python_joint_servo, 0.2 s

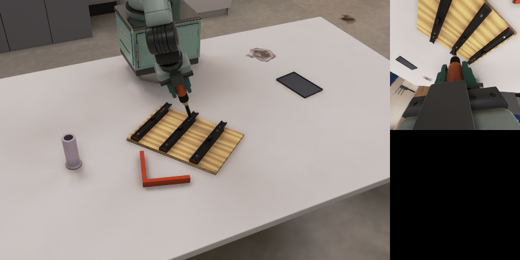R joints 23 41 9 108 11 51 -13, 398 -83 174, -24 33 -91, -21 -94 -28, 35. Camera 1382 -508 884, -70 34 -63, 42 91 2
arm.servo_j([0.396, 0.716, 0.164, 1.877, 0.195, 0.896, -0.231])
arm.gripper.move(0.035)

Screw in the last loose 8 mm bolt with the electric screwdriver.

arm.servo_j([0.391, 0.706, 0.163, 1.878, 0.195, 0.901, -0.226])
arm.gripper.move(0.000)
